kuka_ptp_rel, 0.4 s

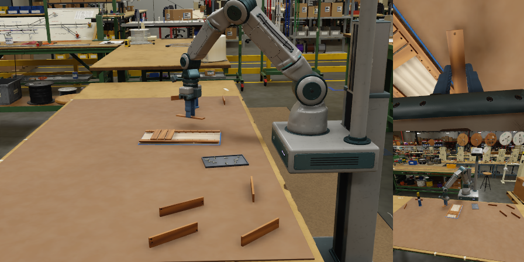R joints 4 37 -35 105 31 48 -24, 497 -245 68, 3 3 -100, -52 -85 -4, 24. Torso joints 431. Base. Camera 481 1630 547, 0 -96 -28, -100 1 -2

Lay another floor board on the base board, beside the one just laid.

PTP_REL {A1 -14.40, A2 1.82, A3 -8.89, A4 2.56, A5 8.35, A6 -0.70, A7 38.11}
GRIP(20.4)
